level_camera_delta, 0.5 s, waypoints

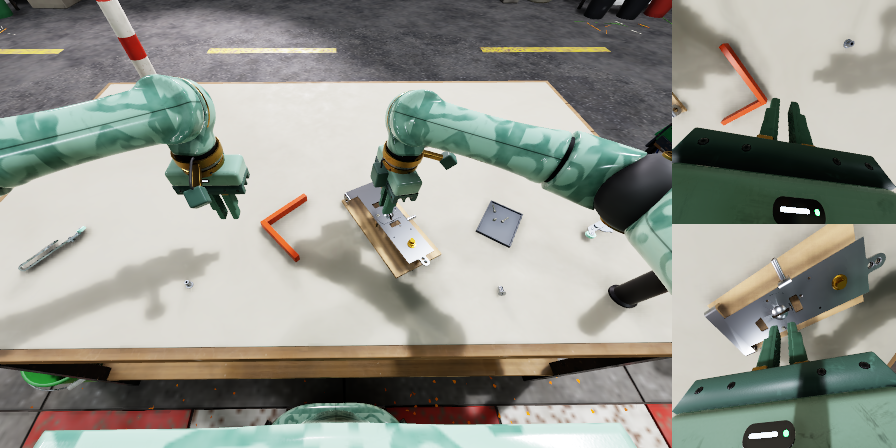R 109 447 368, -5 100 0, 21 1 -98, 12. L -205 403 316, 0 100 -1, -100 0 -1, 14. Base. Camera 525, 0 81 58, 100 0 0

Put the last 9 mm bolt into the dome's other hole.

R651491511501476497500 L500500500
